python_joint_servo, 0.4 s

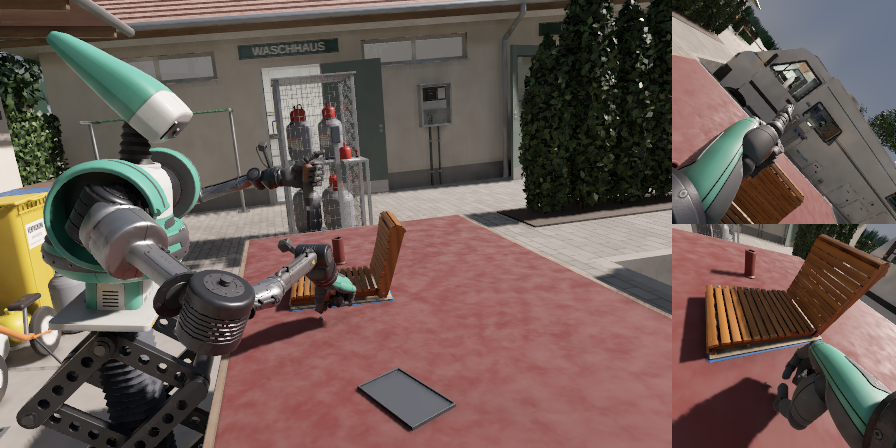R joints 66 46 -76 113 64 -48 28, 444 1 27, -21 23 -95, 74 67 0, 0, tips 18 36 107, 18 58 108, 6 43 74, -10 40 66, -21 39 60. L joints -38 60 53 128 112 -14 54, 492 332 330, 52 -85 1, -85 -52 0, 0, tips 66 -95 79, 21 -43 77, 5 -39 75, -11 -36 73, -28 -42 75. Torso joints 197. Base. Camera 358 -1040 481, 12 97 -22, 99 -14 -9
right.servo_j([1.148, 0.798, -1.327, 1.969, 1.116, -0.831, 0.496])
right.gripper.move(0.000)
right.move_thumb(0.018, 0.036, 0.107)
right.move_index(0.018, 0.058, 0.108)
right.move_middle(0.006, 0.043, 0.074)
right.move_ring(-0.010, 0.040, 0.066)
right.move_little(-0.021, 0.039, 0.060)
left.servo_j([-0.666, 1.047, 0.923, 2.232, 1.958, -0.249, 0.934])
left.gripper.move(0.000)
left.move_thumb(0.066, -0.095, 0.079)
left.move_index(0.021, -0.043, 0.077)
left.move_middle(0.005, -0.039, 0.075)
left.move_ring(-0.011, -0.036, 0.073)
left.move_little(-0.028, -0.042, 0.075)
torso.move(0.197)
base.move(0.000, 0.000, 0.000)

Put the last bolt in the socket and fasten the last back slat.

right.servo_j([1.140, 0.797, -1.330, 1.965, 1.107, -0.823, 0.495])
right.move_middle(0.007, 0.043, 0.074)
left.servo_j([-0.706, 1.061, 0.954, 2.228, 1.920, -0.226, 0.979])
left.move_thumb(0.065, -0.095, 0.079)
left.move_index(0.022, -0.044, 0.073)
left.move_middle(0.005, -0.040, 0.070)
left.move_ring(-0.011, -0.037, 0.068)
left.move_little(-0.029, -0.042, 0.074)
